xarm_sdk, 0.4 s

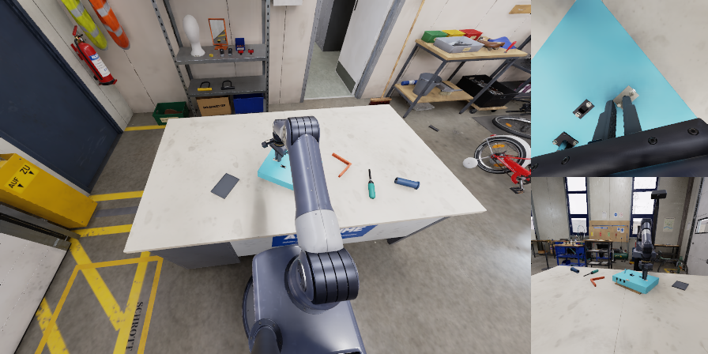R 687 3 81, 0 1 -100, 85 53 0, 13. Base. Head -6 54. Camera 15 146 842, 58 -6 -81, -10 -99 0
arm.set_servo_cartesian([686.5, 3.5, 81.2, -180.0, -0.4, 121.8])
arm.set_gripper_position(97)
base.move(0.0, 0.0, 0.0)
head.move(-5.9, 53.9)

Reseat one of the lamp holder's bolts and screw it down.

arm.set_servo_cartesian([686.3, 4.0, 81.3, -180.0, -0.5, 168.9])
